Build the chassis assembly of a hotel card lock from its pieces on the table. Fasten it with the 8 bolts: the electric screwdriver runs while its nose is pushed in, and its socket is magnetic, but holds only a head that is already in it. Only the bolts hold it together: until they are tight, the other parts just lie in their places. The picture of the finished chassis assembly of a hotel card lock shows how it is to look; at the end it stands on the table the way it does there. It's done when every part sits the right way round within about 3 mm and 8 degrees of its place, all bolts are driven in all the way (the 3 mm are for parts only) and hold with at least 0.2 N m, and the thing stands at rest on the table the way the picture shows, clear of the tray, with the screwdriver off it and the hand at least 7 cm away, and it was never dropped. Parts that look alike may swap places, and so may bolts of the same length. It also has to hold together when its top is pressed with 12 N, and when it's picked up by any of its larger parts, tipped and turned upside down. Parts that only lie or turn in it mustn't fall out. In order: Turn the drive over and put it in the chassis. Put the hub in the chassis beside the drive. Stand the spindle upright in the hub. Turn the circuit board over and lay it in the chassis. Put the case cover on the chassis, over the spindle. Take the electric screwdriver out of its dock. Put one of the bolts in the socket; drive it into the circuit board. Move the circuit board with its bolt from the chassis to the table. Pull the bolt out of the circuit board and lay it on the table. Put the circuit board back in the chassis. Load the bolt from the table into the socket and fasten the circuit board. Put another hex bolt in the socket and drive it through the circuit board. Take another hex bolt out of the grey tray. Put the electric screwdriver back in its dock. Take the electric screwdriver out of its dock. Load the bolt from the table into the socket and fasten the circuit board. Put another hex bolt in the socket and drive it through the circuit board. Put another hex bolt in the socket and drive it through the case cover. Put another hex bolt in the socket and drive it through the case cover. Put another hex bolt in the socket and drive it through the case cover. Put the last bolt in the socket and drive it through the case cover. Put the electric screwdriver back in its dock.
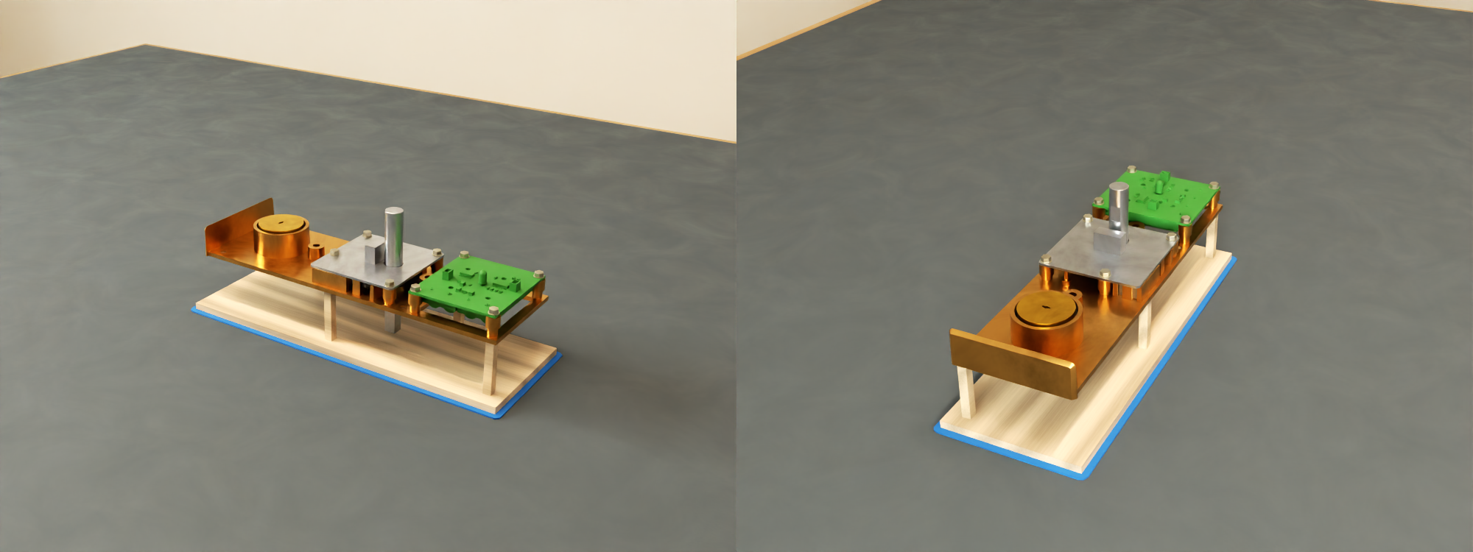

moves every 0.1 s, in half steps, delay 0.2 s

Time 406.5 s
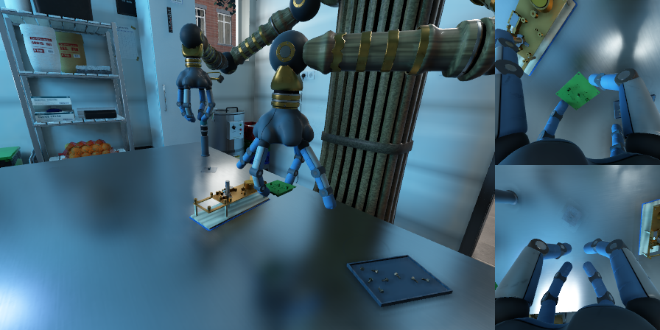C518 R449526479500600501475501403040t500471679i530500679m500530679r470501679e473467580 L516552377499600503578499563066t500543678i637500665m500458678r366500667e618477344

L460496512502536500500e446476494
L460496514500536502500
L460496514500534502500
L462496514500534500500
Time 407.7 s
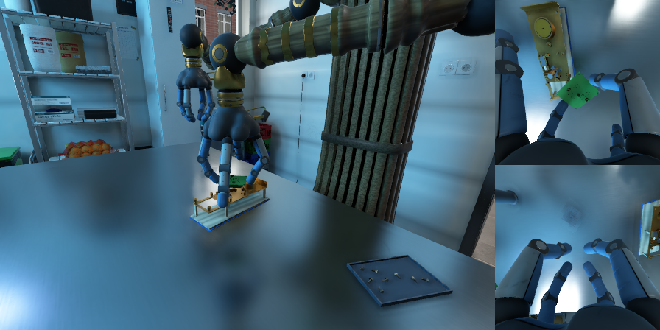C518 R449526479500600501475501403040t500471679i530500679m500530679r470501679e473467580 L489553387503600505599498484066t500543678i637500665m500458678r366500667e584464348

L462514514500534502500e448488524
L462518514500534502500
L467520510502530502500
L473522509502524502500
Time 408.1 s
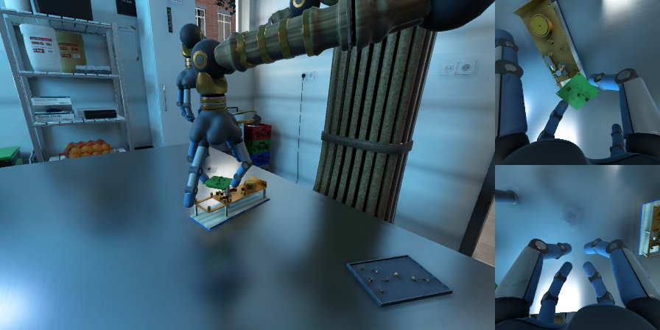C518 R449526479500600501475501403040t500471679i530500679m500530679r470501679e473467580 L479556390505600506591498458066t500543678i637500665m500458678r366500667e574462353

L483524505500516502500
L491520504500510502500
L498514500
L502508500
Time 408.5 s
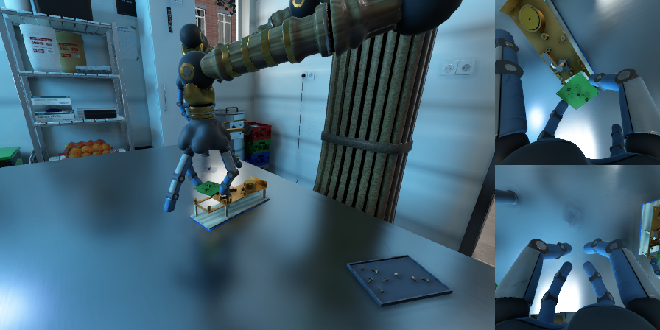C518 R449526479500600501475501403040t500471679i530500679m500530679r470501679e473467580 L475561392505600506584499446066t500543678i637500665m500458678r366500667e569463357

L502504500498500502500
hold
hold
hold
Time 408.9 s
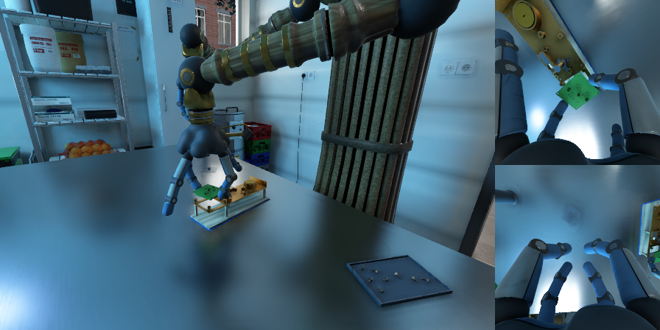C518 R449526479500600501475501403040t500471679i530500679m500530679r470501679e473467580 L474563391504600506584499445066t500543678i637500665m500458678r366500667e569464358

hold
hold
hold
hold
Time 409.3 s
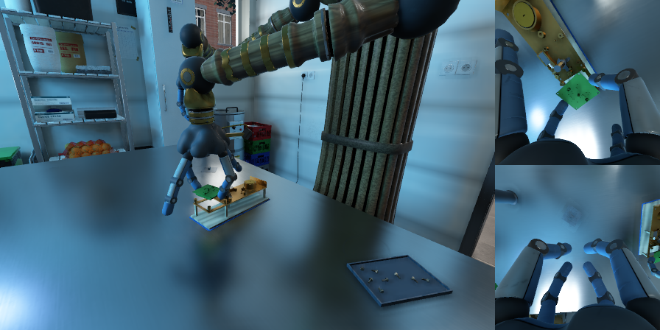C518 R449526479500600501475501403040t500471679i530500679m500530679r470501679e473467580 L474563391504600506584499445066t500543678i637500665m500458678r366500667e569464358

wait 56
L504498499
L506504499
L506510499500502498500
L506516499
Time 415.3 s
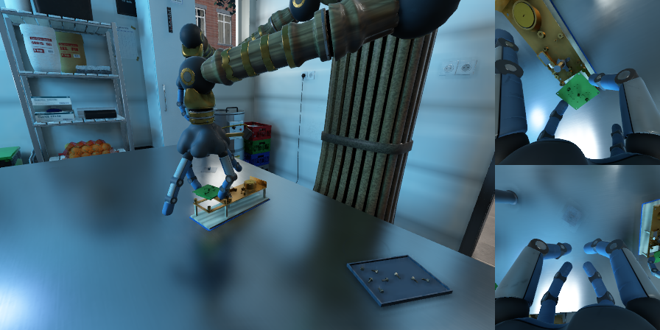C518 R449526479500600501475501403040t500471679i530500679m500530679r470501679e473467580 L475563391504600506584499445066t500543678i637500665m500458678r366500667e569464358

L506518499
L506516497
L504510499500502500500
L502504500500506500500e489496506
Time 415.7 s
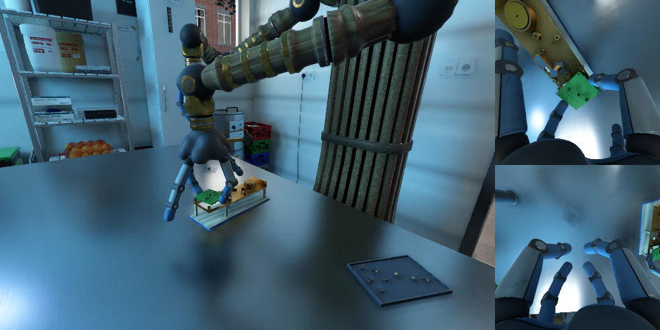C518 R449526479500600501475501403040t500471679i530500679m500530679r470501679e473467580 L475567391506600506583498445066t500543678i637500665m500458678r366500667e569466359

L502500500500510500500
L502498500500512500500
L502498502500512500500
L502498500500512502500
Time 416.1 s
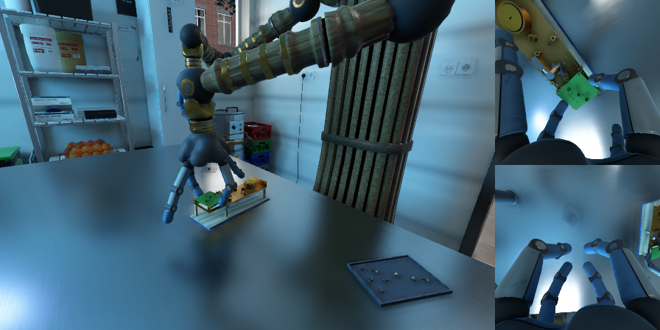C518 R449526479500600501475501403040t500471679i530500679m500530679r470501679e473467580 L475568391506600505579498439066t500543678i637500665m500458678r366500667e567465360

L504498499500512502500
L504500499500512500500
L502500500500510500500
L502500500500506500500m500503499
